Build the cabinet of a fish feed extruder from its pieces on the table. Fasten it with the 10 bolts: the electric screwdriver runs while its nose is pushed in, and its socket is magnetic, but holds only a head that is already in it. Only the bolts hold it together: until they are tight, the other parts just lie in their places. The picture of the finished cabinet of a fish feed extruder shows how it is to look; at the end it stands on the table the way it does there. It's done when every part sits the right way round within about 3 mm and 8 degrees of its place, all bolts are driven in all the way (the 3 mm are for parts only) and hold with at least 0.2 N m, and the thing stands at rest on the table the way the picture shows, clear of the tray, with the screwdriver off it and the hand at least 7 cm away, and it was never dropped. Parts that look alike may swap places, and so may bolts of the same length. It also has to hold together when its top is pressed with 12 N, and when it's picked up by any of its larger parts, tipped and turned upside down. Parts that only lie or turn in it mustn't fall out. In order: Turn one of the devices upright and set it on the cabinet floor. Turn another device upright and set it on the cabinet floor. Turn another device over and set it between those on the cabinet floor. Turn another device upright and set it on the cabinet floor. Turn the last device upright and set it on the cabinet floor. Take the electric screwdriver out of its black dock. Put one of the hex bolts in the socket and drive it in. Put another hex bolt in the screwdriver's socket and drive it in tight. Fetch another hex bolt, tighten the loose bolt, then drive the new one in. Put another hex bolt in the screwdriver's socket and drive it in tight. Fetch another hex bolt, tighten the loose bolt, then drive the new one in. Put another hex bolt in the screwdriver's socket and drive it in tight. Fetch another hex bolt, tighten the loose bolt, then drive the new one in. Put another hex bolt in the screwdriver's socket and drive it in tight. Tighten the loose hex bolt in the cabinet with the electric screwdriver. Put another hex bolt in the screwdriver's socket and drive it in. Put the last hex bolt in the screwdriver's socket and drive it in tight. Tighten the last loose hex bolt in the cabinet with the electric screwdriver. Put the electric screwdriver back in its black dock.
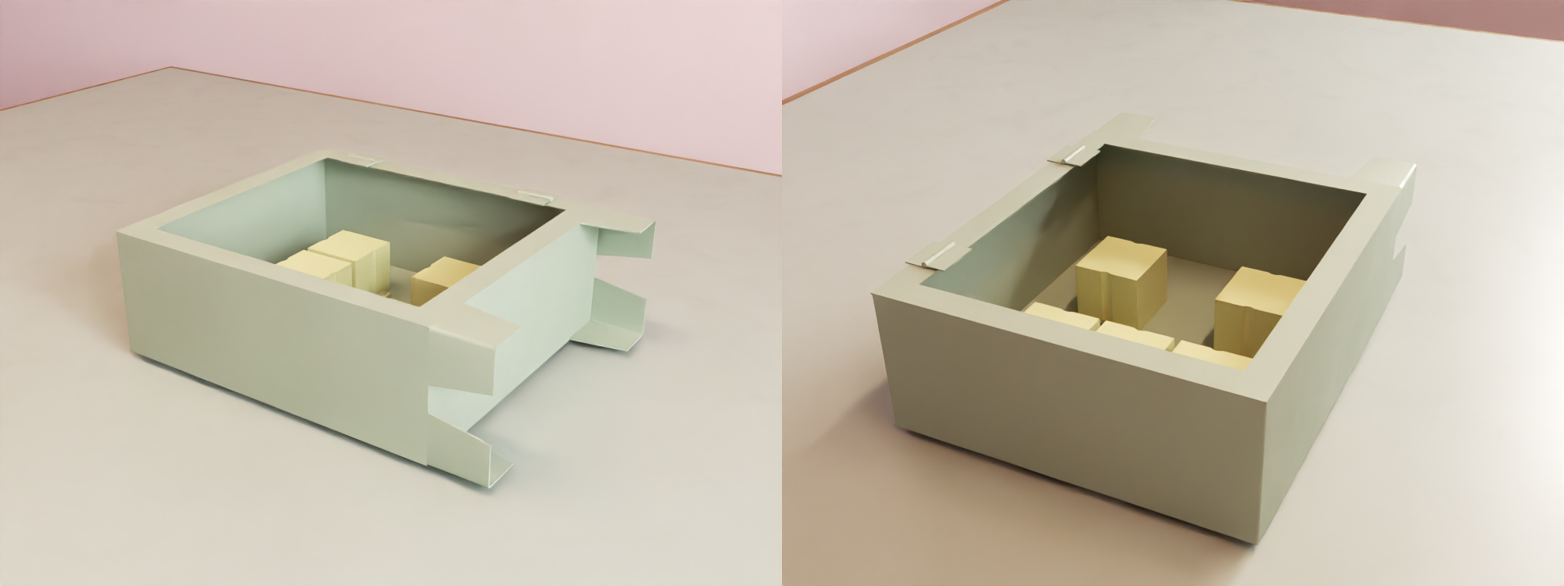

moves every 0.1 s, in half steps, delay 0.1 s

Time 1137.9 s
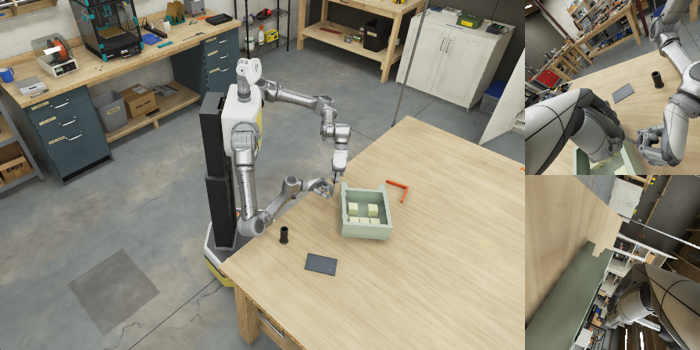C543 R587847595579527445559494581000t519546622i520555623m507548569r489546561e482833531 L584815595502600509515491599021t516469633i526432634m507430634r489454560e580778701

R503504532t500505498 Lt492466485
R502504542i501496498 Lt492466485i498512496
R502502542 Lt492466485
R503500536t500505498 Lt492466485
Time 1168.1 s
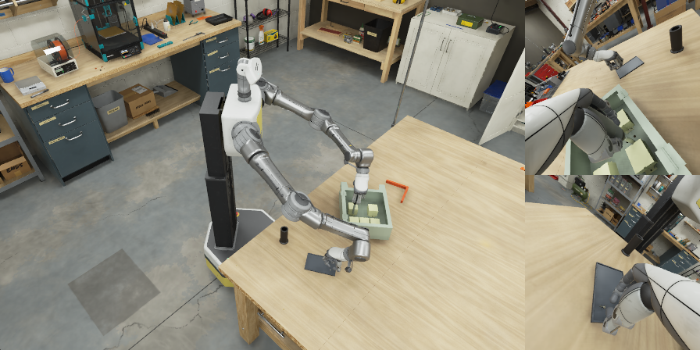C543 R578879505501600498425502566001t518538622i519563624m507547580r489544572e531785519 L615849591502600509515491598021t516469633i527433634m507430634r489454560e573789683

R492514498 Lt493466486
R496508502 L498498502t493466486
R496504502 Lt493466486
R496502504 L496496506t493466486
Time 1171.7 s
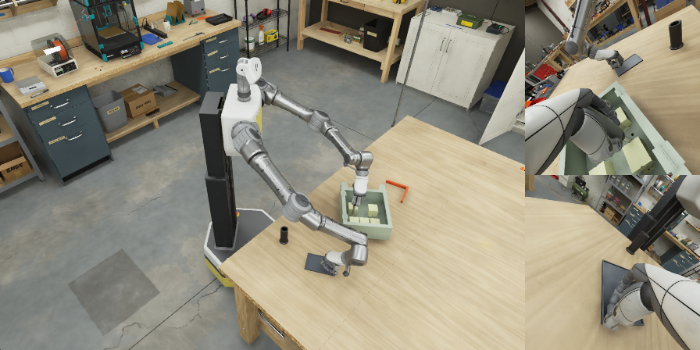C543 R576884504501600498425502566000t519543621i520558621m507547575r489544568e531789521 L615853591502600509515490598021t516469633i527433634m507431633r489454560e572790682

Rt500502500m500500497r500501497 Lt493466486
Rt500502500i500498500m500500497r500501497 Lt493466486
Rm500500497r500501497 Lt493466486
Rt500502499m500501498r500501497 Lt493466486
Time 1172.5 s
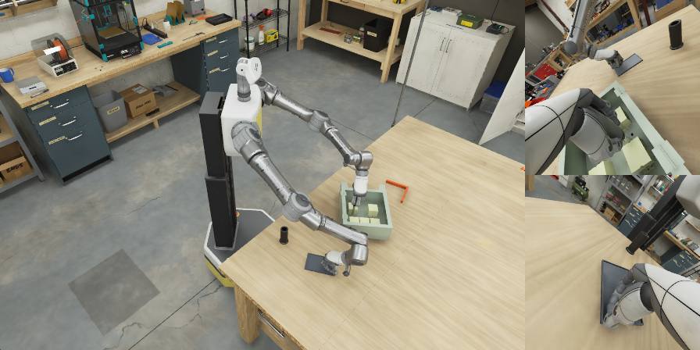C543 R577884504501600497425502566000t519544621i520557622m507548569r489546561e532789521 L615853591502600509515491598021t516469633i527433634m507431633r489454560e572790682

Rt500503499 L498504504t493466486
Rt500503499 L498498504t493466486
Rt500503499 L496490504t493466486e504492496
Rt500503499 L496486502t493466486
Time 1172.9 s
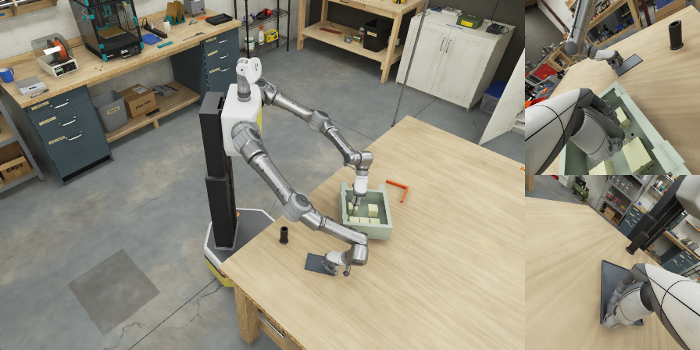C543 R577884504501600497425502566000t519544621i520557622m507548569r489546561e532789521 L615853591502600509515491598021t516469633i527433634m507430633r489454560e572790682

Rt500503499 L498482502t493466486
Rt500503499 L498480502t493466486
Rt500503499 Lt493466486
R496498504t500503499 Lt493466486
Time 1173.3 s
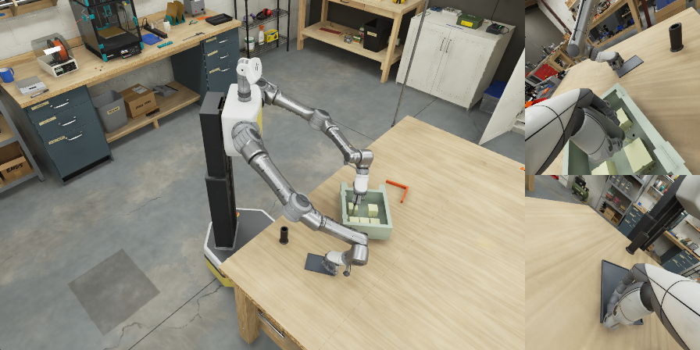C543 R577884504501600498425502566000t519544621i520557622m507548569r489546561e531789521 L615851591502600509515491598021t516469633i527433634m507430634r489454560e573789684

R496494504t500503499 Lt493466486
R496492504t500503499 Lt493466486
R496488504t500503499 Lt493466486
R496488504t500503499 Lt493466486
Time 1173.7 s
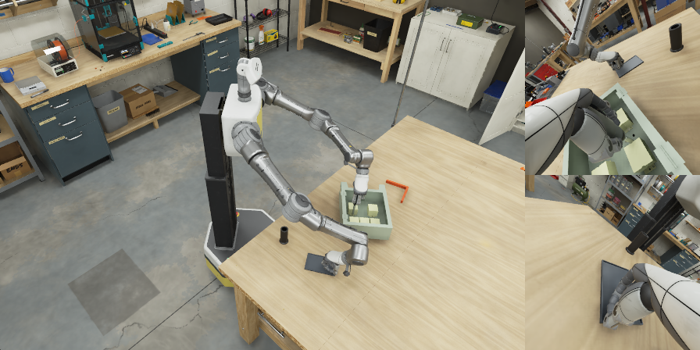C543 R577883504501600498424502566000t519544621i520557622m507548569r489546561e531788520 L615851591502600509515491598021t516469633i527433634m507430634r489454560e573789684

Rt500503499 Lt493466486
Rt500503499 Lt493466486
Rt500503499 Lt493466486
Rt500503499i501497499 Lt493466486
Rt500503499 Lt493466486
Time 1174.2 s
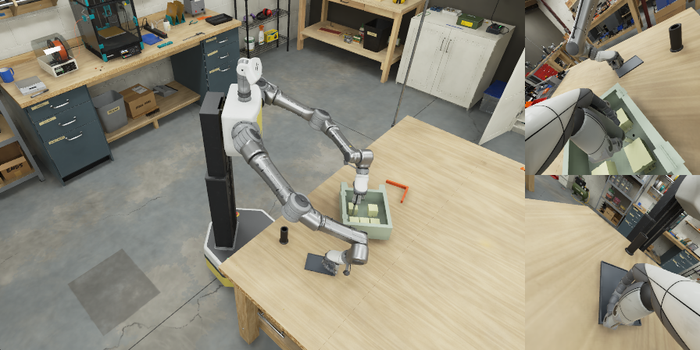C543 R577882504501600498425502566000t519544622i520557622m507548569r489546561e530787520 L615851591502600509515491598021t516469633i527433634m507430634r489454560e573789684

Rt500504499i501496499 Lt493466486
Rt500504499 Lt493466486
Rt500504498i500496498 Lt493466486
Rt500504498 Lt493466486
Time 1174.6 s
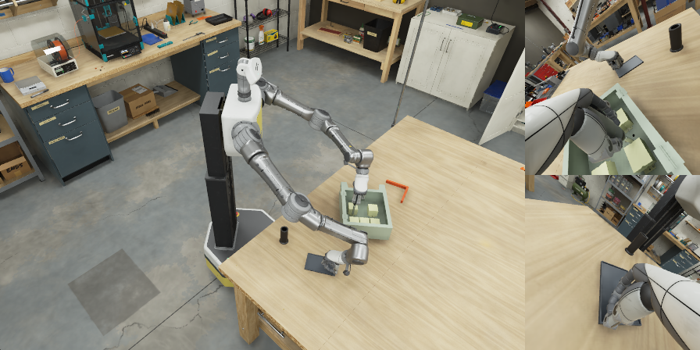C543 R577882504501600498425502566000t519544622i520556623m507548569r489546561e530787520 L615851591502600509515491598021t516469633i527433634m507430634r489454560e573789684

Rt500504498 Lt493466486
Rt500505498 Lt493466486
Rt500505498 Lt493466486
Rt500505498 Lt493466486
Rt500504498 Lt493466486
Rt500504498 Lt493466486
Rt500504498 Lt493466486
Rt500505498 Lt493466486
Rt500505498 Lt493466486
Rt500505498 Lt493466486
Rt500505498 Lt493466486
Rt500505498 Lt493466486
Rt500504498 Lt493466486
Rt500504498 Lt493466486
Rt500505498 Lt493466486
Rt500505498 Lt493466486
Rt500505499 Lt493466486
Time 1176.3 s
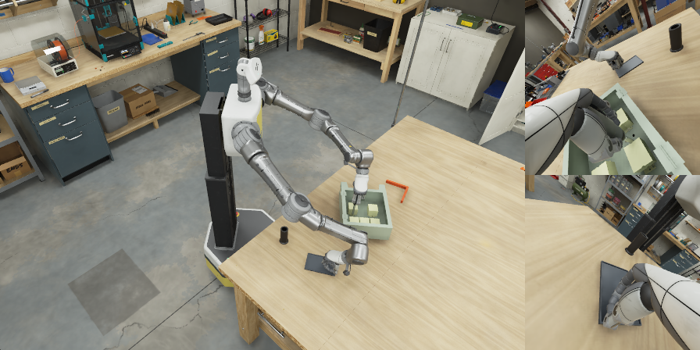C543 R577882504501600498425502566000t519544622i520556623m507548569r489546561e530787520 L615851591502600509515491598021t516469633i527433634m507430634r489454560e573789684

Rt500505499 Lt493466486
Rt500504498 Lt493466486
Rt500504498 Lt493466485
Rt500504498 Lt493466485
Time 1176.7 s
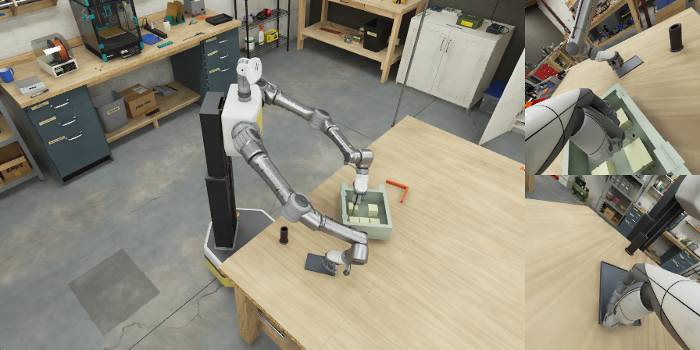C543 R577882504501600498425502566000t519545622i520557623m507548569r489546561e530787520 L615851591502600509515491598021t516469633i527433634m507430634r489454560e573789684

Rt500504499 Lt493466486
Rt500504499 Lt493466486
Rt500504498 Lt493466486
Rt500504498 Lt493466486
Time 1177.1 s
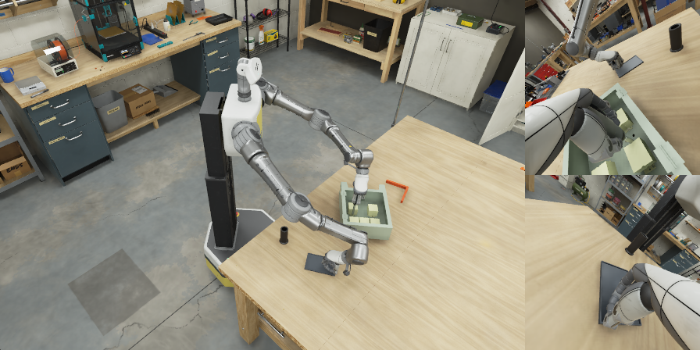C543 R577882504501600498425502566000t519545622i520557623m507548569r489546561e530787520 L615851591502600509515491598021t516469633i527433634m507430634r489454560e573789684

Rt500504498 Lt493466486
Rt500504499 Lt493466485
Rt500504499 Lt493466485
Rt500504498 Lt493466486
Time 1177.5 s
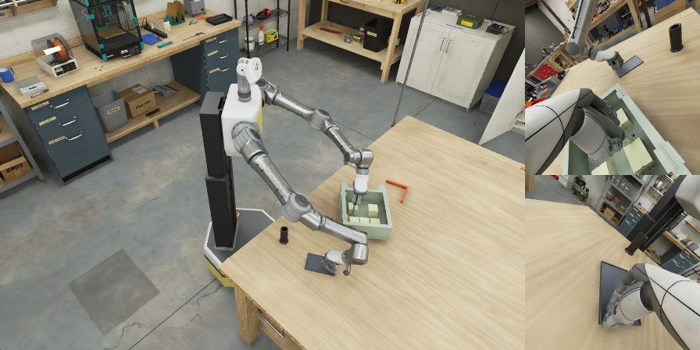C543 R577882504501600498425502566000t519545622i520557623m507548569r489546561e530787520 L615851591502600509515491598021t516469633i527433634m507430634r489454560e573789684

Rt500504498 Lt493466486
Rt500504498 Lt493466486
Rt500504498 Lt493466485
Rt500504498 Lt493466485
R496494502t500504499 Lt493466486
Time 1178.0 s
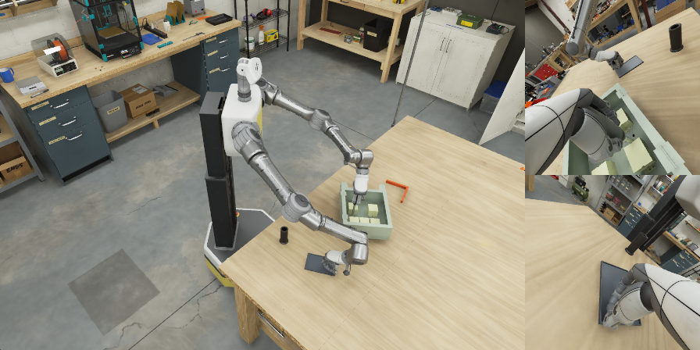C543 R577882504501600498425502566000t519545622i520557623m507548569r489546561e530787520 L615851591502600509515491598021t516469633i527433634m507430634r489454560e573789684

R496490502t500504499 Lt493466486
R496480502t500504499 Lt493466486
R496468504498500500500t500504498 Lt493466485
R494456500494502502500t500504498e495468484 Lt493466485
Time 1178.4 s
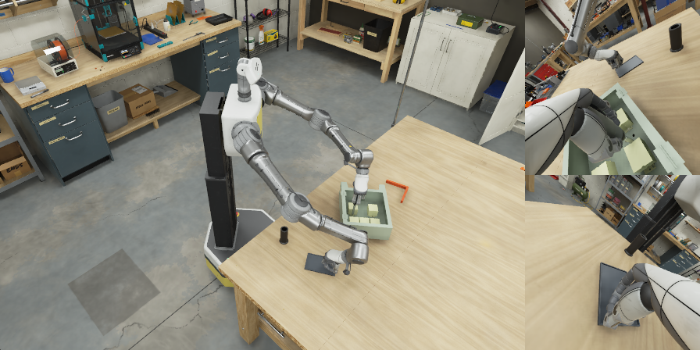C543 R577880504501600497425502566000t519545622i520557623m507548569r489546561e530786519 L615851591502600509515491598021t516469633i527433634m507430634r489454560e573789684

R490450496484502503500t500504498 L498492504t493466486
R486448491474502505500t500504498 L498490504t493466486
R486450489462502506500t500504498 L498486502t493466486
R489458488452504504500t500504498 L496482502t493466485
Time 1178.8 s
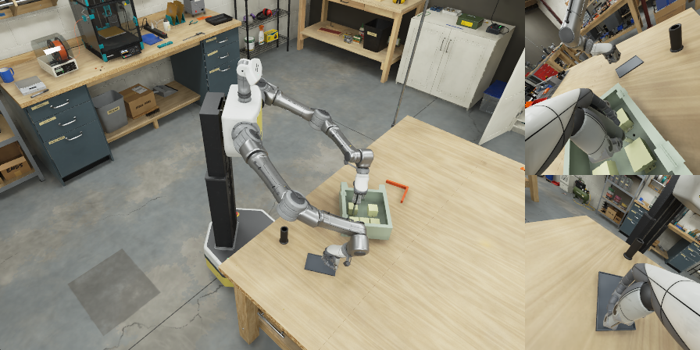C543 R575871502499599483425510565000t519545622i520557623m507548569r489546561e525777513 L615850591502600509515491598021t516469633i527433634m507430634r489454560e573789684

R494464490444504500500t500504499 L496478500t493466485
R500468494442504494500t500504499 L496474500t493466486
R508468504445504484500t500504499 L496468500t493466486
R517468515447504476500t499504498i501495497 L498462500t493466486
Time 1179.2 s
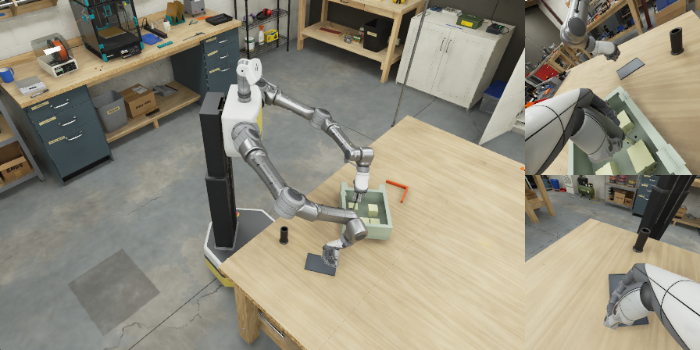C543 R575864498499585447428536558000t519545622i520557623m507548569r489546561e522770509 L615846590502600509515491598021t516469633i527433634m507430634r489454560e574788684

R523466529453504468500t499503498 L496458502t493466485e506472492
R530466543458504460500t499503498 L496456502t493466485
R534466557466504453500t500504499 L498454504t493466486
R535470570472502449500t500504499i501496498 L498452504t493466486
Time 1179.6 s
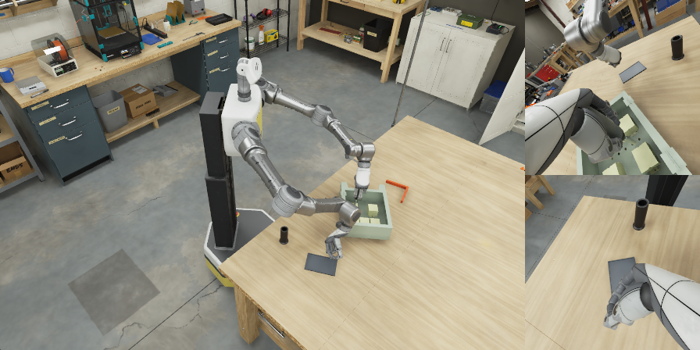C543 R582857503515561422443570543000t519544622i520556623m507548569r489546561e520765508 L615838590502600509515491598021t516469633i527433634m507430634r489454560e575783685

R537468578480502445500t500504499 L498446502t493466486
R535468585488502443500t500504499 L496446502t493466485
R530468593496502444500t500504498 L496446502t493466485
R526470599502502444500t499503498 L494448504500498500500t493466486
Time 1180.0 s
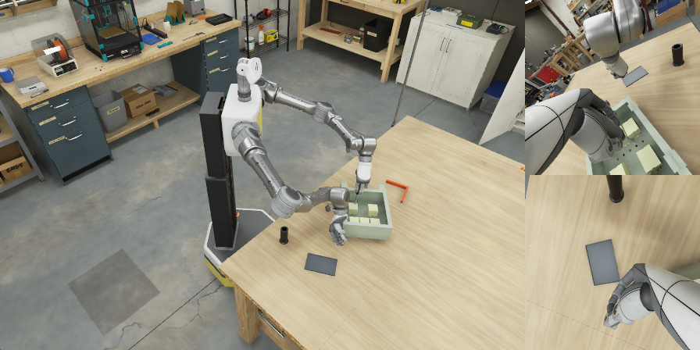C543 R591849519533541415475591534000t519545622i520557623m507548569r489546561e519767508 L615828590502600509515491598021t516469633i527433634m507430634r489454560e577779686

R522476601508502444500t499503498e508530506 L490454504t493466486
R516484601512502446500t499504499 L486460505500496500500t493466486e506480504
R514488603516500449500t499504499 L480464505500492502500t493466485
R512488607520500449500t499504499 L476468507500488500500t493466485
